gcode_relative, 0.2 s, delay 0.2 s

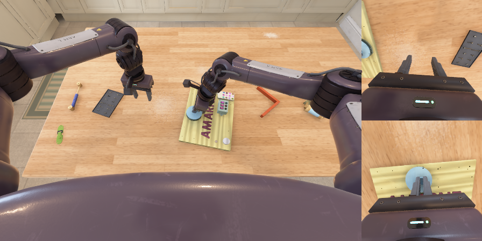R 518 -67 45, 5 25 -97, 98 -21 0, 7. L 543 165 111, 0 0 -100, 21 98 0, 52. Base. Head 0 62. Camera 122 0 688, 46 0 -89, 0 -100 0

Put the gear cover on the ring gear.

T1 G91 G1 X0.2 Y0.0 Z-1.4 A0.0 B0.0 C0.0 S0.0
